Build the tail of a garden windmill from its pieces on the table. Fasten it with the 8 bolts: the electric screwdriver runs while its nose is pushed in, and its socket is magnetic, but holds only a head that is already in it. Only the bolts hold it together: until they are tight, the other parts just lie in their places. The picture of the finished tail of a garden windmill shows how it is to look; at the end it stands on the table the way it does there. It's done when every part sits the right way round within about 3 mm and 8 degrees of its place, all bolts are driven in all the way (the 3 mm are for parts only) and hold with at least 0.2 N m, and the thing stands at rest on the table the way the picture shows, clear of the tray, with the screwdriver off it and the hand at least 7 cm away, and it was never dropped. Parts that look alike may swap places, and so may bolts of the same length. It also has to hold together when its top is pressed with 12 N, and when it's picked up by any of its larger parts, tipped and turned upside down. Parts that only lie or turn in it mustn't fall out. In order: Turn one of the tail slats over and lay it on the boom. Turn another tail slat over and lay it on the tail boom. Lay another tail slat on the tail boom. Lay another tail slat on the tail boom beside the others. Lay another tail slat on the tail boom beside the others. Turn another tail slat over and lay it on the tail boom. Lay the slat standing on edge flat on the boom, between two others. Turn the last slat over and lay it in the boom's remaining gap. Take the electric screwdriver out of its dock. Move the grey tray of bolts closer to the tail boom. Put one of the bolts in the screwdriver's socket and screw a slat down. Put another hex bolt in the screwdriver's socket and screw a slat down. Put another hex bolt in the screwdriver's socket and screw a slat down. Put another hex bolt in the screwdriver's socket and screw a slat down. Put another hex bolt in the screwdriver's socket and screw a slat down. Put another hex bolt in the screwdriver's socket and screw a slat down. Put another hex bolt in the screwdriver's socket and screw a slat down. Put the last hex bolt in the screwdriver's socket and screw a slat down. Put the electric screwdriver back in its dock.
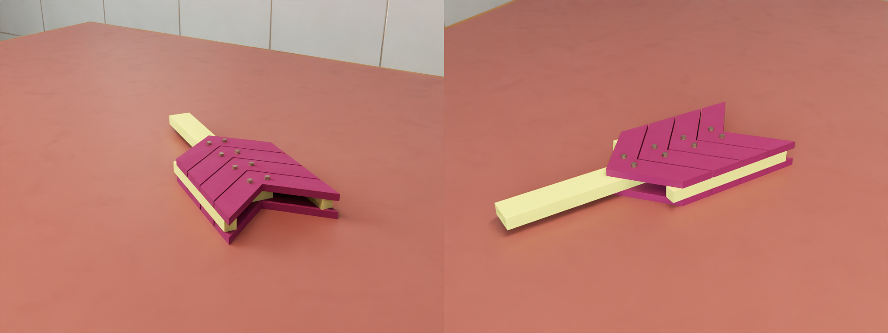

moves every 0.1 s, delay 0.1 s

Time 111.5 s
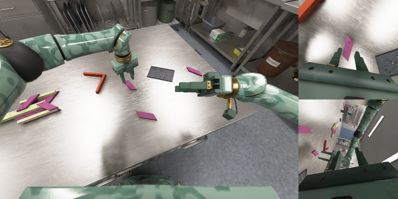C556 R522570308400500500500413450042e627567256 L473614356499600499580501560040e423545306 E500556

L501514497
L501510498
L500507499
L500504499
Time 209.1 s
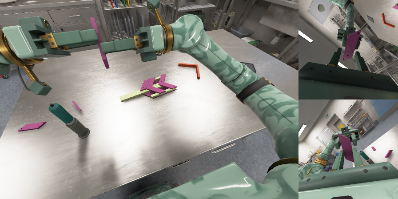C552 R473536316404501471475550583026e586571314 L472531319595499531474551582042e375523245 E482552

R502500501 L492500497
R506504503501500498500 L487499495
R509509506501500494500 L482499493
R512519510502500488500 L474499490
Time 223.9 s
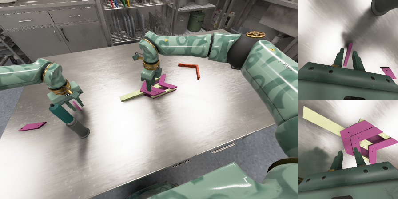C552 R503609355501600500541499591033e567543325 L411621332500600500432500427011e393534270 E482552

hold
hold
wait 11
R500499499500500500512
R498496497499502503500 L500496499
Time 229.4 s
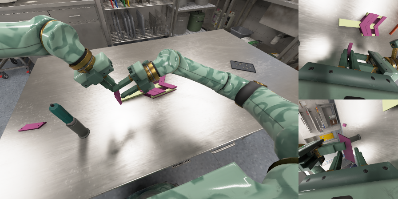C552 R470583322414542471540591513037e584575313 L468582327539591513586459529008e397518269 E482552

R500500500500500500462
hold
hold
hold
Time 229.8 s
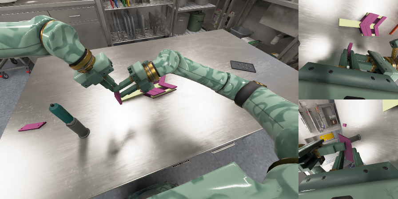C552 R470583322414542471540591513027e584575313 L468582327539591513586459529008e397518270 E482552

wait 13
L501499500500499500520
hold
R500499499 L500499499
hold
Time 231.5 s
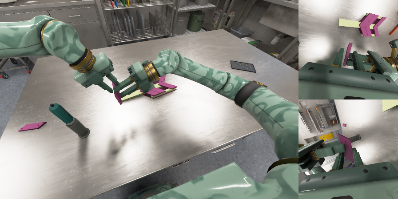C552 R470583322414542471540591513027e584575313 L468582328539591513586459530028e397518270 E482552

hold
L499496499
L497492499
L494486498
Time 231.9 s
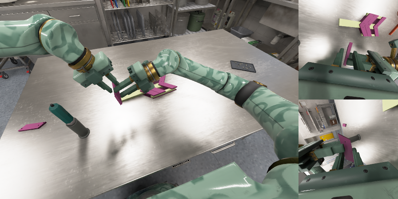C552 R470583322414542471540591513027e584575312 L468581327539591513586459530028e397517269 E482552

L491480497
R502501501502499498500 L489475495
R506503504504498496500 L486472494500501501528
R513508511509496492500 L481476496502504502500
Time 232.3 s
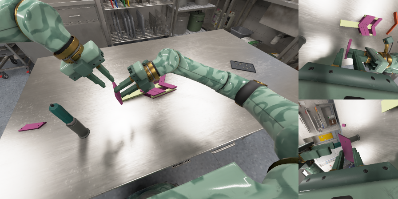C552 R471583323415545471542590515027e584574313 L463572326539591513586459530030e394514266 E482552

R521513517515493488500 L475482500504508503500
R527517523519491484500 L468495504505512505500
R533520528521488481500 L462508508507516507500
R537521531522485478500 L458518509508520508500
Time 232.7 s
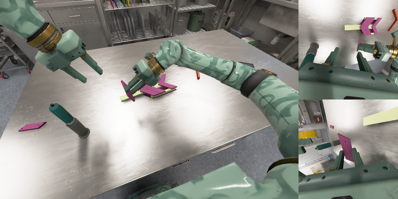C552 R481590331429566476555573541027e586566316 L451567327536592514592462514056e390511260 E482552

R538521531521484476500 L456522508508521509500
R539520531520483476500 L455523504508522510500
R538520531517482477500 L456523500507522510500
R538520531515481476500 L458522498506521509500
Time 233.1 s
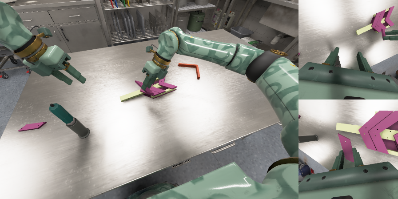C552 R498599345462591486559536572027e585553320 L431577330528595514595475479056e385516257 E482552

R536520531514482476500 L460521497505520509500e492505492
R532518528511485480500 L459521494504521509500
R528517523507489485500 L458520491503522509500
R521516517504493491500 L458522489502522509500
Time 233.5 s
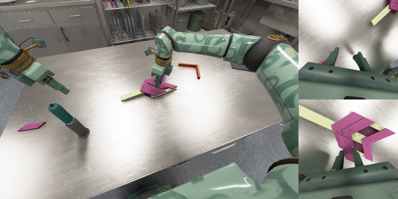C552 R513608358494600498545505589027e579544323 L413586328520597513585489448056e381519253 E482552

R514515511502497496500 L458523488501522509500
R509511507 L457522486500523509500
R504506504 L458521485500523509500
L458522482499524508500
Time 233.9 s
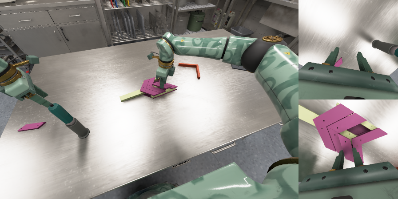C552 R519613363501600500541500591027e578545323 L393596322511599509562500422056e377523249 E482552

R500500499 L460522480498523507500
R500500499 L462520479497521507500
L465518479497519506500
L471517482497516504500
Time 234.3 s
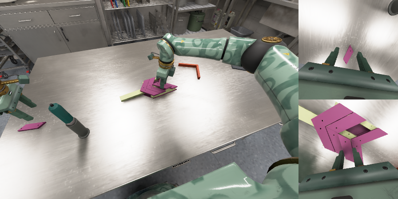C552 R519614363500600500541500591027e578546323 L376606314503600503532502405056e374526244 E482552

L475515486497512503500e496513494
L483511492498507502500
L491507495
L497503498
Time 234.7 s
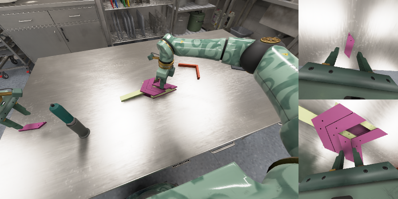C552 R519615363500600500541500591027e578546323 L366613309500600500517500401056e372532242 E482552

hold
hold
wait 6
R502501499
R503502499
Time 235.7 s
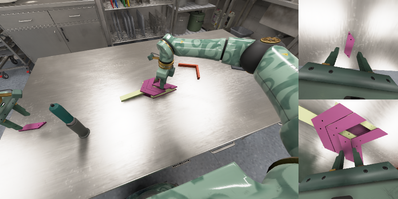C552 R519615363500600500541500591027e578546323 L366613309500600500517500401056e372532242 E482552

R502504499
R501504499
R500503500
R500502500
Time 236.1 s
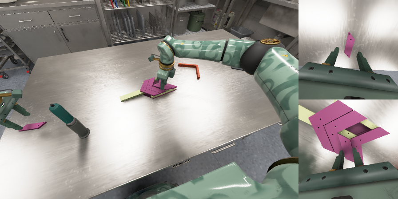C552 R520616363500600500541500591027e578547323 L366613309500600500517500401056e372532242 E482552

R500502500
hold
R500500499
R500500499
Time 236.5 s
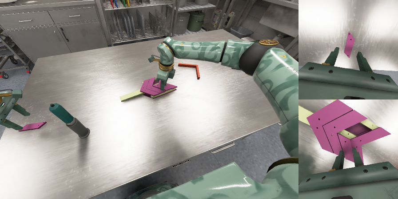C552 R520617363500600500541500591027e578548323 L366613309500600500517500401056e372532242 E482552

hold
hold
hold
hold
hold
hold
hold
R500500499
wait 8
R500500499500500499514
R500500499500500499507
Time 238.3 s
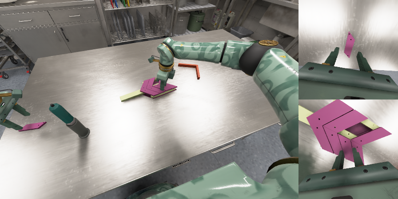C552 R520618363501600500541500591027e578548323 L366613309500600500517500401056e372532242 E482552

hold
hold
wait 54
R500499500 L500500500500500500484
R501498500 L502502500
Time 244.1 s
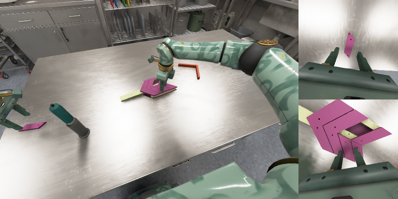C552 R520618363501600500541499591034e578548323 L366613309500600500517500401056e372532242 E482552

R501495500 L504504499
R500490499 L507508500
R499487499 L509512500
R500486500 L509515500
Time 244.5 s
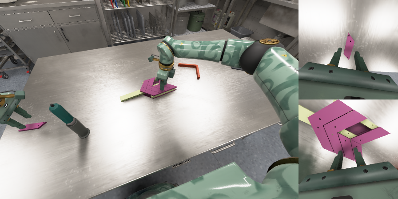C552 R520616363501600500541499591034e578546323 L367615309500600500517500401040e372533242 E482552

R501486500 L507516500501500500500
R500488500 L505514500
R500493499 L503510500
L502507500
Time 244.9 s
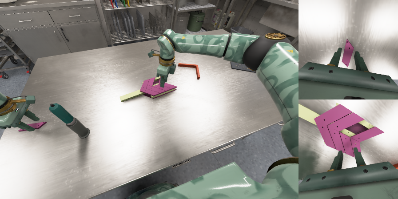C552 R520610363501600500541499591034e579543323 L371622309500600500517500401040e373536244 E482552

L501503499
L500501499
hold
R500499500
